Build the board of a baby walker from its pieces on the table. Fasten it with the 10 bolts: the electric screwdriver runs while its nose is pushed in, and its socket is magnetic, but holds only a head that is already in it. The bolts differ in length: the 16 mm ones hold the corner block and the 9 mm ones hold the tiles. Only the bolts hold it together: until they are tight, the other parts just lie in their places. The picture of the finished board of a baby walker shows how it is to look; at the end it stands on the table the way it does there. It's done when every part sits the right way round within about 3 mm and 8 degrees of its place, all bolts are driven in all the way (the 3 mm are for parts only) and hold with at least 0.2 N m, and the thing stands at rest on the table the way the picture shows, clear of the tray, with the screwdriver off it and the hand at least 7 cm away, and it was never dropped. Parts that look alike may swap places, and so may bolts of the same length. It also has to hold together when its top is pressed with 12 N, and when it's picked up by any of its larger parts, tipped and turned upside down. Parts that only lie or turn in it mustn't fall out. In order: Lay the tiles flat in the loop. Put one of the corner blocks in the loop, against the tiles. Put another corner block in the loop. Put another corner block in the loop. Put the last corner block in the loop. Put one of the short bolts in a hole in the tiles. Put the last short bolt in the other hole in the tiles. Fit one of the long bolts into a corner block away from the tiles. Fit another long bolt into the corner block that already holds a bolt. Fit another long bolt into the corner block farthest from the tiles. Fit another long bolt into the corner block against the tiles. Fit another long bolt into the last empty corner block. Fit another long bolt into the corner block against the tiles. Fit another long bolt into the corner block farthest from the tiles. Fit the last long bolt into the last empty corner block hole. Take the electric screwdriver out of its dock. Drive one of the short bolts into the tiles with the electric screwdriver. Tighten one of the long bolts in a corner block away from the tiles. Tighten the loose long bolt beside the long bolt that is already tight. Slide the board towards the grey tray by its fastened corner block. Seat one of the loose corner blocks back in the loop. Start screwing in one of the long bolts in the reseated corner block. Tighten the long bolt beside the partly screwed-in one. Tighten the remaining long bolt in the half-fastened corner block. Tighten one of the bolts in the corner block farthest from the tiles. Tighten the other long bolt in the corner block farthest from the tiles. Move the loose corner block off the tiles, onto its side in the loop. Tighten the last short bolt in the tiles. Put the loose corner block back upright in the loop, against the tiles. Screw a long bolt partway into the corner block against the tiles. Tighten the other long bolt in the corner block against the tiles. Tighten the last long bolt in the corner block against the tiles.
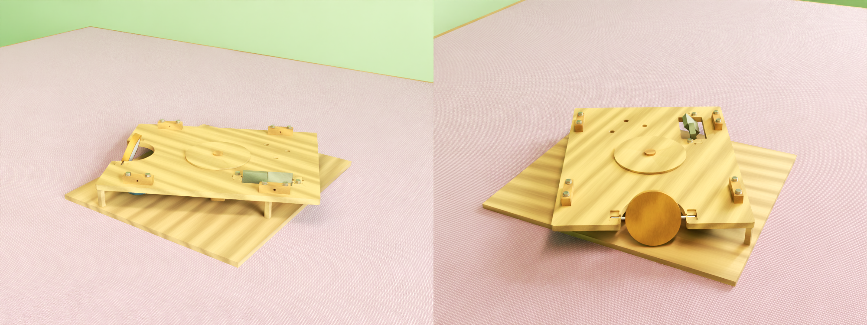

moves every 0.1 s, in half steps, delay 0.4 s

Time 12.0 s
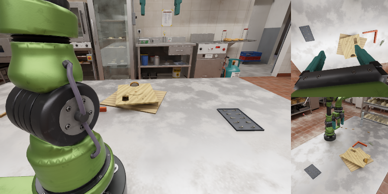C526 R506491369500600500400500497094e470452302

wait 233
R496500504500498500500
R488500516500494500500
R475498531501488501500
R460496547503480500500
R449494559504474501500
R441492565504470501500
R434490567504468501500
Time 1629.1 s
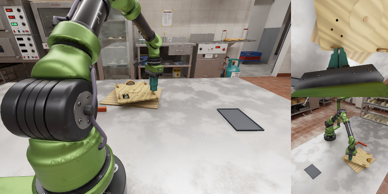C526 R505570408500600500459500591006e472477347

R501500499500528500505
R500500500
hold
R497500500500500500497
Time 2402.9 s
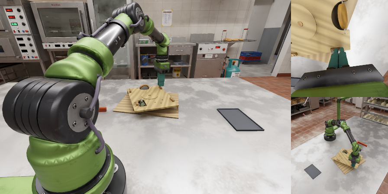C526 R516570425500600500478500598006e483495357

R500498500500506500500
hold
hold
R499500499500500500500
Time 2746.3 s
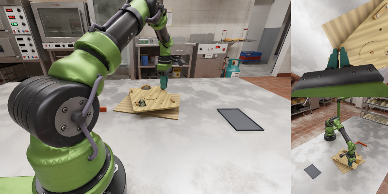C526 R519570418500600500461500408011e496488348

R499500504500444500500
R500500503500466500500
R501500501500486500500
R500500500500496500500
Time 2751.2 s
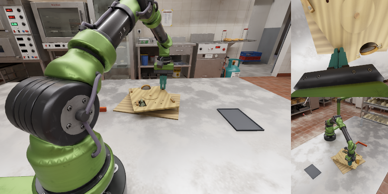C526 R517571417500600500402500521005e489486349

R499498504501580499500
R500498503500578500500
R500498503500578500500
R500498503501580499500
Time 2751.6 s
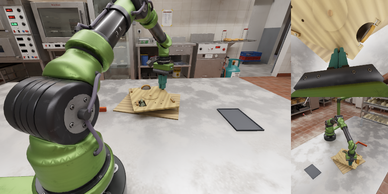C526 R517571417500600500430500572005e486486351

R499500504501576499500
R499500504500560500500
R500498503500542500515
R500498503501522501506
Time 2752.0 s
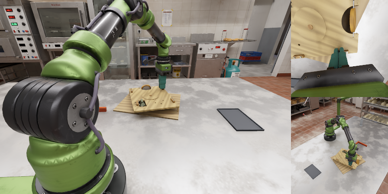C526 R517571418500600500482500598005e483487353

hold
hold
hold
hold
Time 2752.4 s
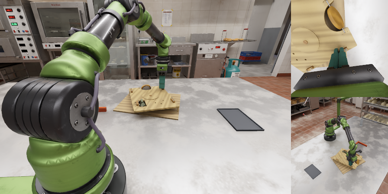C526 R516571418500600500521500598005e480488354

R499502499499494499500
R499502499499480499500
R497500497500462500500
R501498496500442500500
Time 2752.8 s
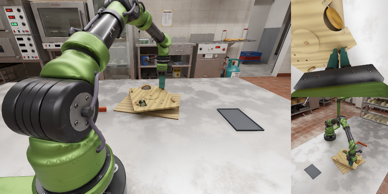C526 R517570418500600500522500597011e480488354

R501498496500426500500
R503500494500420500500
R501500496500420500500
R501500496500420500500
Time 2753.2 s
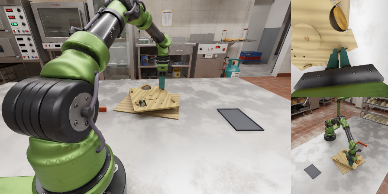C526 R516571418500600500503500600011e480488354

R501500496500420500500
R504500496500420500500
R504500498500420500500
R504500498499420499500
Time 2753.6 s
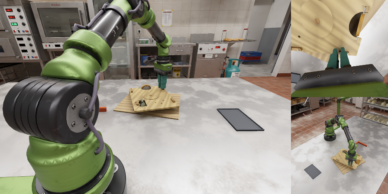C526 R516570417500600500447500585011e483486352

R504500498499422499500
R503500500500422500500
R504500501500420500500
R504500501500420500500
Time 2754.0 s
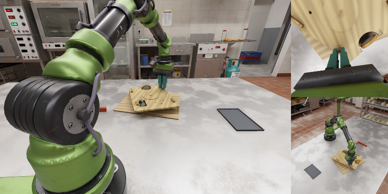C526 R517570417500600500409500541011e487485350

R504500501500420500500
R503500503499420499500
R503500503499420499500
R502500504499420501500
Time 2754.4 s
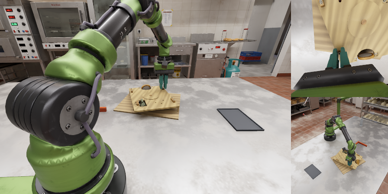C526 R518570417500600500401500483011e490486349

R504500504499420501500
R503500503500420500500
R503500503501420499500
R502500504500420500500
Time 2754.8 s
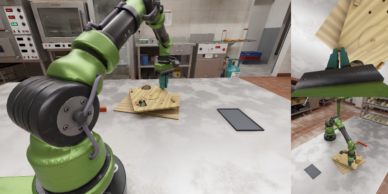C526 R519570417501600500427500431011e493487348

R502500504500420500500
R500500503500420500500e518508495
R500502503500424500500
R500502503500440500500
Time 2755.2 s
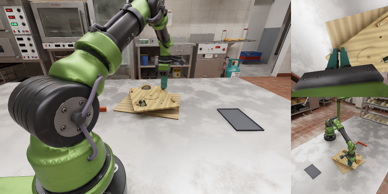C526 R519570418501600500478500402011e496488347

R499500501500458500500
R499500501500480500500
R500500500500494500500
hold
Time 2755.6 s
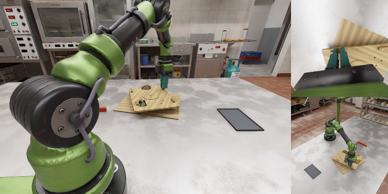C526 R519571418500600500528500404011e499490347

hold
hold
hold
hold
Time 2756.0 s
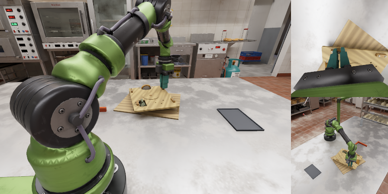C526 R519571419500600500546500411011e500491347

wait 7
R501500501500500500497
R503500503500500500508
R501500501
hold
R500500500500500500497
R500500500500500500497
hold
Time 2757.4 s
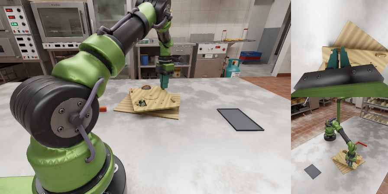C526 R519571419500600500546500411011e500491347

hold
hold
hold
hold
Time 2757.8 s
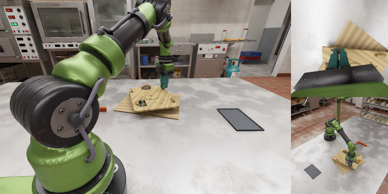C526 R519571419500600500546500411009e500491347

R500500500500512500500
R500500500500528500500
R501500499500550500500
R501500496500568500500
